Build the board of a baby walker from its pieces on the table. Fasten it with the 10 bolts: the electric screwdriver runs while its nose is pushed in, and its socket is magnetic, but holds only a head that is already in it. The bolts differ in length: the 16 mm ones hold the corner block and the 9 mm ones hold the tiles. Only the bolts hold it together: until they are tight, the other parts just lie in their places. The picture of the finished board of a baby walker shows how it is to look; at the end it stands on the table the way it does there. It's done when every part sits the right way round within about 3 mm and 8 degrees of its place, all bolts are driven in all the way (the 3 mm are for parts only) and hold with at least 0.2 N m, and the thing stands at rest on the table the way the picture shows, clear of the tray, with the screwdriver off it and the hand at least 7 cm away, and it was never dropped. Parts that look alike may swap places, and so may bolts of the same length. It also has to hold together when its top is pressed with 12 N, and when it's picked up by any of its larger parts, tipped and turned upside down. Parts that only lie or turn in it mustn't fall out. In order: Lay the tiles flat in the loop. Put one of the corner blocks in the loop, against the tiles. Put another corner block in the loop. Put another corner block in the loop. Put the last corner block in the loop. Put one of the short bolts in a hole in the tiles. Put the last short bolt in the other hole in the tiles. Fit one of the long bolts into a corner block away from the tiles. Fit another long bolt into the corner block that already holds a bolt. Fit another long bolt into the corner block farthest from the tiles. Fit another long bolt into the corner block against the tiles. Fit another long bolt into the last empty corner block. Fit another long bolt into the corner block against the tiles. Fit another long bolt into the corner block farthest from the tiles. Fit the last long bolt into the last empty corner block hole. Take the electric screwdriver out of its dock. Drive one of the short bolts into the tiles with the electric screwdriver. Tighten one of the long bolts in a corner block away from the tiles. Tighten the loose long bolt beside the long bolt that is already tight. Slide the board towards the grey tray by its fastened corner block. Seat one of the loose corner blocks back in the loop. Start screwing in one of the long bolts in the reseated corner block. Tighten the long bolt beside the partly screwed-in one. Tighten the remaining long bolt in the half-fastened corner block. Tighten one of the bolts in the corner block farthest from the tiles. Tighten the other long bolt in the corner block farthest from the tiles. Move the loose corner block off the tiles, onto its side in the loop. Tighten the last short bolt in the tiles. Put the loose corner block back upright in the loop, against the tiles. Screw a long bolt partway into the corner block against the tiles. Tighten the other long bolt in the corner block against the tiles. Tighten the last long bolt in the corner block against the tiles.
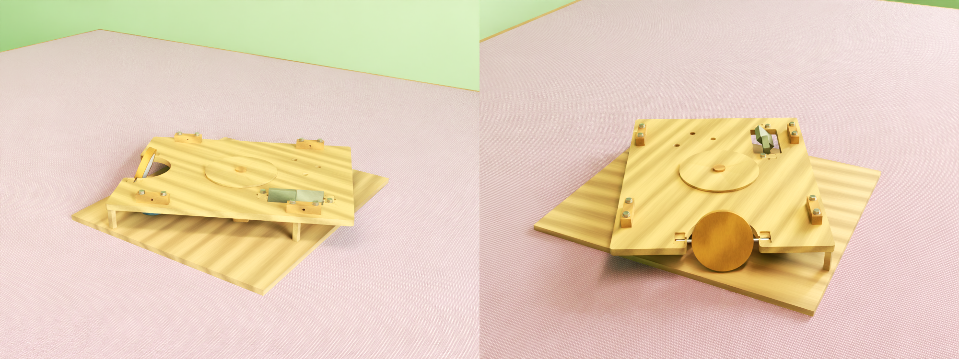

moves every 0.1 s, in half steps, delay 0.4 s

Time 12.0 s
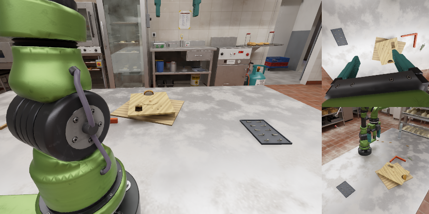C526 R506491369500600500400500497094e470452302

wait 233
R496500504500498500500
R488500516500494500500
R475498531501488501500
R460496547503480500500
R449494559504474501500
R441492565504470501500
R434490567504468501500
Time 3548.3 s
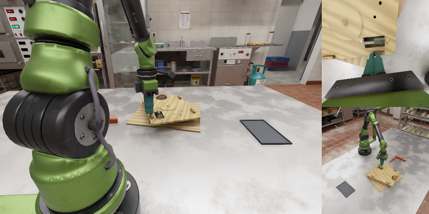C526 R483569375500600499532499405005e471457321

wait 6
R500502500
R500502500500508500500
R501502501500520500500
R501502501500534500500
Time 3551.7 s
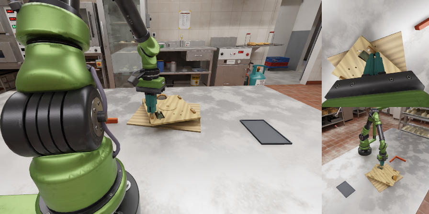C526 R486569376500600500410500543005e461459325

R500500497500562500500
R500500497500560500500
R500498497500560500500e479506505
R500500497500554500500
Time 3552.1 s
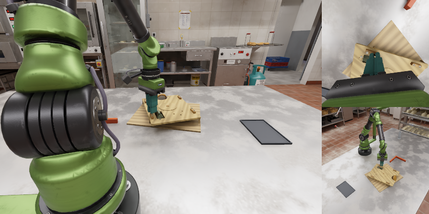C526 R486569376501600500437501578005e458459326

R500500500500542500500
R500500500500528500500
hold
hold
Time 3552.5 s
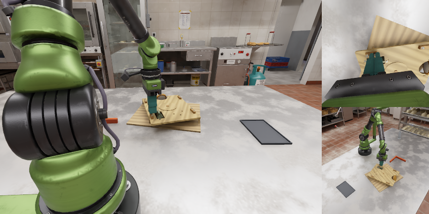C526 R486569375501600499477501597005e455460327

hold
hold
R500500500501498501514
R500500500501498501506
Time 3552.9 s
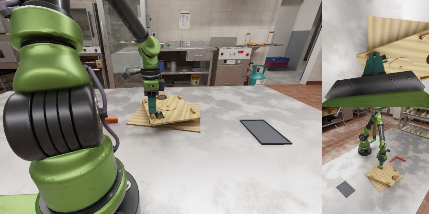C526 R486569375501600499494501600005e453461327

hold
hold
hold
hold
hold
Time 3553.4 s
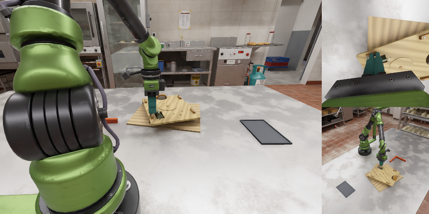C526 R486569375500600500494500600005e453461327

R501496501500502500500
R501490501
R501488499
R501492499
hold
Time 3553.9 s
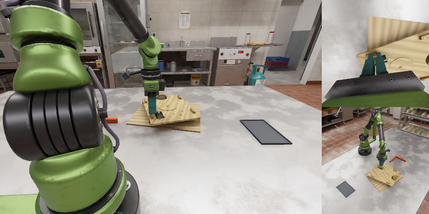C526 R486569375500600500493500600011e453461327

R501498501500500500504
R501498501500488500500
R499498501500472500500
R497500503500450500500
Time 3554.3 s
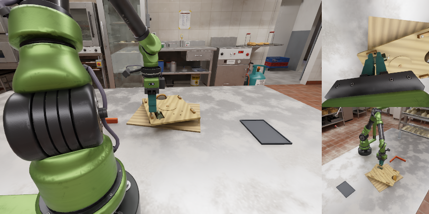C526 R486568375500600500494500600011e453460326

R497500503500434500500
R500500503500426500497
R497500503500424500500
R497502503500422500500
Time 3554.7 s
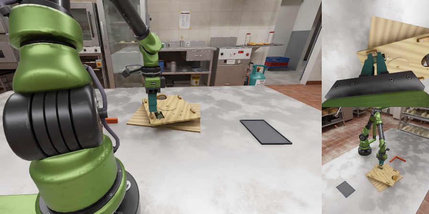C526 R486567375500600500480500598015e454460325

R496500504500422500507
R496500504500424500500
R496500502500424500500
R496500502500424500500
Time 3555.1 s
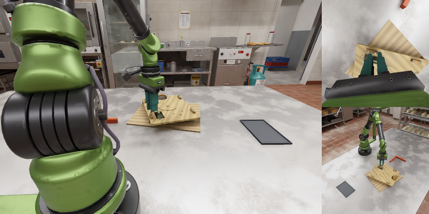C526 R486567376500600500432500573014e458459325

R494500500500422500500
R496500502500422500500
R497500500500424500500
R497500500500424500500
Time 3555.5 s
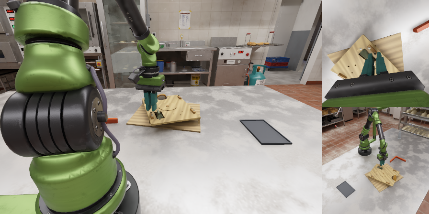C526 R485567376500600500403500525012e461458324

R496502496499424501500
R496502496500422500500
R497500497500422500500
R499500499500424500500
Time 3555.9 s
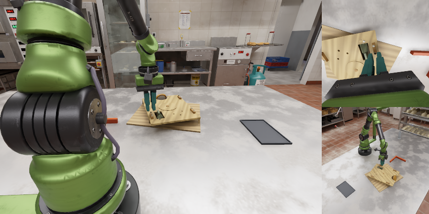C526 R484567377500600500403500476012e464458323

R498500496500424500500
R498500496500424500500
R498498496500424500500
R498500496500422500500
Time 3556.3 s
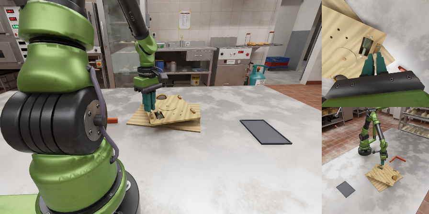C526 R483568376500600500437500422012e466457322

R498500496500424500500
R500500497500436500500
R500500497500452500500
R501500499500472500500
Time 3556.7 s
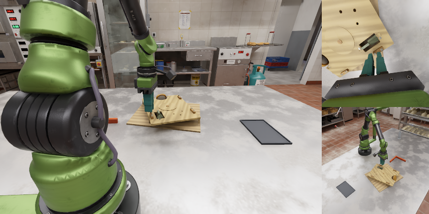C526 R483567375500600500488500401012e469457320

hold
hold
hold
hold
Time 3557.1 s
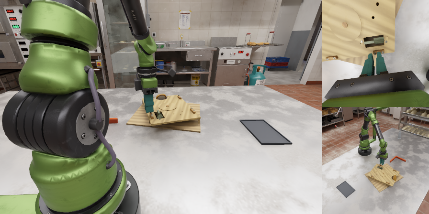C526 R483568375500600500530500405012e470457319

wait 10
R500502500
R500504500
R500504500
R500504500
R501506499
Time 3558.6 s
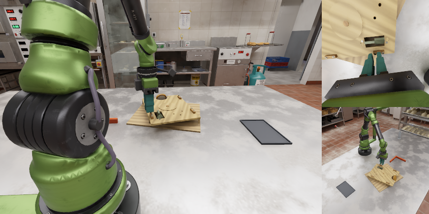C526 R483568375500600500532500405012e471457319

Re493502507
R501504501
hold
R500502500
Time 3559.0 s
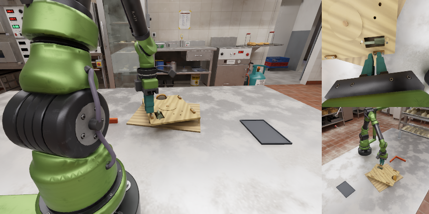C526 R483568375500600500532500405012e471457320

hold
hold
hold
hold
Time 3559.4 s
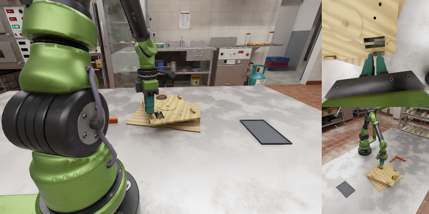C526 R483569375500600500532500405012e470457321

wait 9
R499502499
hold
hold
hold
hold
hold
hold
hold
hold
R499498501
hold
hold
hold
hold
hold
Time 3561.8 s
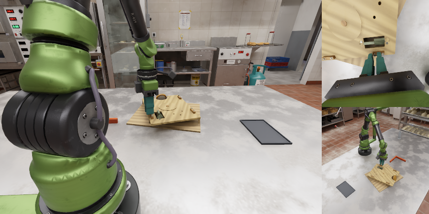C526 R483569374500600500532500405012e470457321

R500500500499500499497
R500500500499500499507
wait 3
R500500500501500501497
hold
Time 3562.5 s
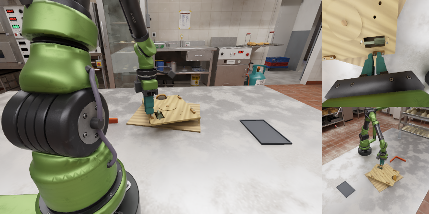C526 R483569375501600499532499405012e470457321

hold
R500500500500500500507
R500500500500500500497
hold
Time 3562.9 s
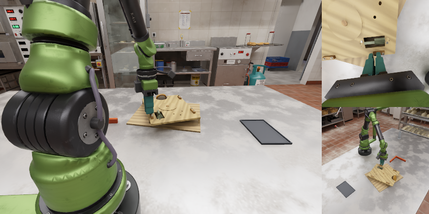C526 R483569375500600500532500405009e470457321

hold
hold
hold
hold
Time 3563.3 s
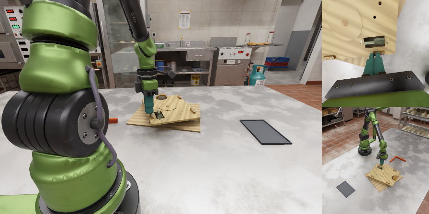C526 R483569375500600500532500405005e470457321

R500500500500500500507
hold
hold
hold
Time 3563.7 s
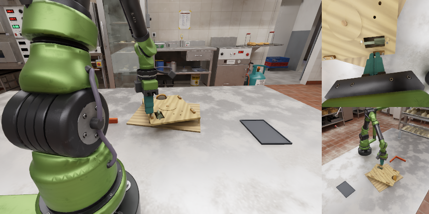C526 R483569375500600500532500405005e470457321

hold
hold
hold
R500502500
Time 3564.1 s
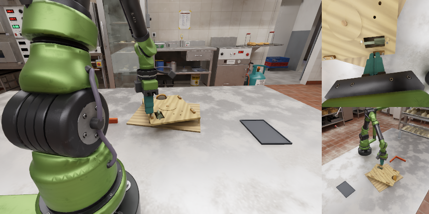C526 R483569375500600500532500405005e470457321

hold
R499504501499512499500
R500504503497526500500
R500504503500542500500
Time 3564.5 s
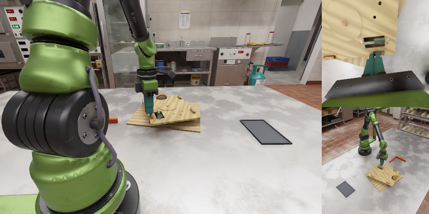C526 R483569375500600500532500405005e470457321

R499502504501556501500
R499502504500562500500
R500502506500562500500
R500502506501562499500
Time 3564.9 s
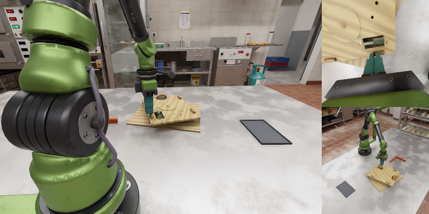C526 R483569375501600499523499403005e469458321

R502502504501562499500
R502502504501562501500
R502502504501562501500
R503502503500562500500
